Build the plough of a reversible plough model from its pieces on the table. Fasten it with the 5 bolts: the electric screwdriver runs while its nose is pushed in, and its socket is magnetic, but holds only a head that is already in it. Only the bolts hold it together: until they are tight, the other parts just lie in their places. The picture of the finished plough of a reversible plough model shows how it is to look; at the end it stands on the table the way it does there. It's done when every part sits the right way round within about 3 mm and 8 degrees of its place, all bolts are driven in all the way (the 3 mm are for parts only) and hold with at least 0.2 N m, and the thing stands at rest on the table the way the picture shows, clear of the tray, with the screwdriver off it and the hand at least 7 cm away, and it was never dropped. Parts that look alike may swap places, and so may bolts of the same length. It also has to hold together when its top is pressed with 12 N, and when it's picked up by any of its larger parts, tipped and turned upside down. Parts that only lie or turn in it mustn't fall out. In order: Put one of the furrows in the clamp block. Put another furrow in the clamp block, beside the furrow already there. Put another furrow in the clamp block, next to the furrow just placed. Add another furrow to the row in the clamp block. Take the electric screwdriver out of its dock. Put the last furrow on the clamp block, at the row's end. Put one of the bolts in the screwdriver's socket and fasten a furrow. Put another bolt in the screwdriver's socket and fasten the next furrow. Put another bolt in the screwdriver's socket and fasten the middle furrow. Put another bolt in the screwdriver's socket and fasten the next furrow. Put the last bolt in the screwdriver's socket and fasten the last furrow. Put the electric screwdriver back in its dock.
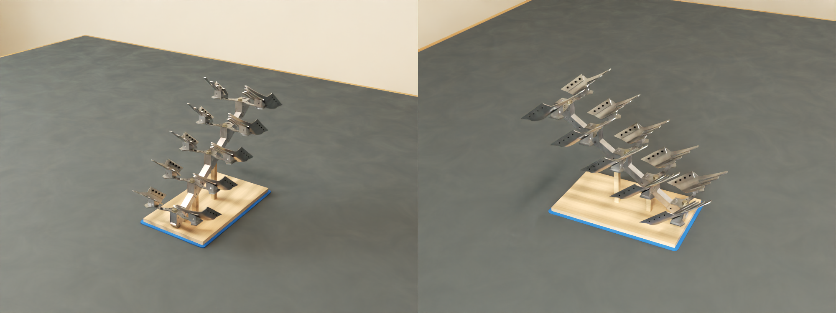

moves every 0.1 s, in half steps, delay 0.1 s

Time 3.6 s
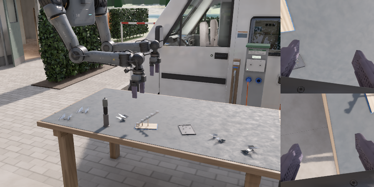C518 R494627622499600500541500591094e405566637 L523622736500600500541500591094e435573754

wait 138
R499498498 L503500501
R496496493498502496500 L511498499500498500500
R491492482496504493500 L524496498500496500500
R482486471496508488500 L542492498500494500500
R478478459496510484500 L564488500500492500500
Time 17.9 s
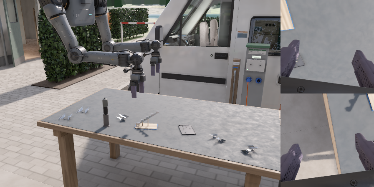C518 R492625619503600498543500590094e400568637 L527621735499600500539500592094e440572753

R474470448493512479500 L584486505500490500500
R472460440490516476500 L598484509500488500500
R467454438489518474500 L598478513500488500500
R468448436489518472500 L595474522500488500500
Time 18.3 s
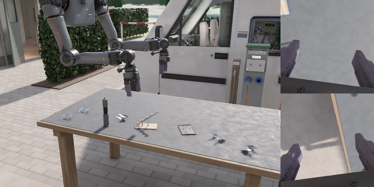C518 R486618607519598491553498585094e387572636 L546618737499600500532501595094e460564750

R469446437487516471500 L588470532500486500500
R471444436488516473500 L582464543501486497500
R469444437488518473500 L571456553501488497500
R469446437486518474500 L564452561500488500500
